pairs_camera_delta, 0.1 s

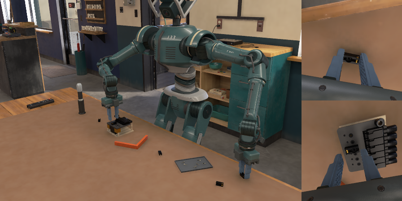R -208 93 1655, 3 94 33, 77 -23 59, 33. L 392 305 1242, 3 94 33, 31 31 -90, 28. Base. Camera 722, -3 -94 -33

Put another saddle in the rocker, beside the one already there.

R: position x=+1 y=-2 z=+2 rotation rx=+0.0 ry=-0.9 rz=-0.3 grip=-6 | L: position x=+0 y=-2 z=+0 rotation rx=+0.0 ry=+0.1 rz=+0.0 grip=-28 | base forward=+0 left=+0 turn_left=+0.0
